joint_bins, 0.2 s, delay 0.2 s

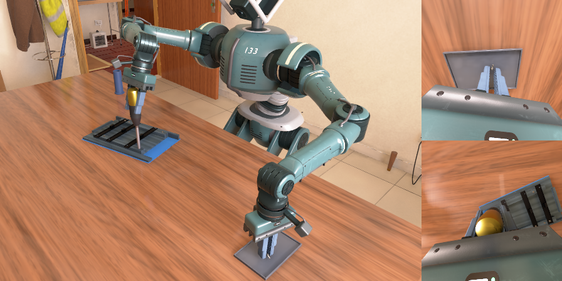R joints 105 34 -92 104 -95 85 -115, 499 -102 179, 34 3 -94, 10 -100 1, 37. L joints 79 59 -84 64 -93 84 80, 519 485 15, 0 0 -100, 97 -25 0, 11. Torso joints 273. Base. Camera 1020 808 647, -60 -63 -50, -73 69 2

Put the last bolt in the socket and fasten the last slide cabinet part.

128 128 128 128 128 128 128 0 130 129 129 129 128 130 104 33 128 128 128 128
